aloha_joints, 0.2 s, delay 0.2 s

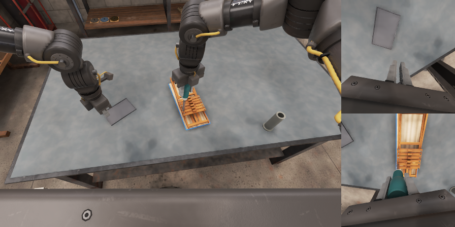R joints 102 5 -116 88 -66 12 -38, 541 -64 192, 1 0 -100, 51 -86 0, 34. L joints 103 35 -125 116 -61 -2 -58, 461 262 153, 0 0 -100, -70 -71 0, 9. Torso joints 773. Base. Head 0 58. Camera 119 -1 695, 53 0 -85, 0 -100 0
[1.793, 0.609, -2.178, 2.017, -1.059, -0.032, -1.008, 0.09, 1.772, 0.089, -2.017, 1.530, -1.146, 0.210, -0.659, 0.31, 0.773, 0.000, 0.000, 0.000, -0.002, 1.012]

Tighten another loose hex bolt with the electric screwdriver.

[1.792, 0.610, -2.179, 2.017, -1.059, -0.032, -1.008, 0.09, 1.771, 0.093, -2.016, 1.536, -1.146, 0.205, -0.657, 0.00, 0.773, 0.000, 0.000, 0.000, -0.002, 1.013]
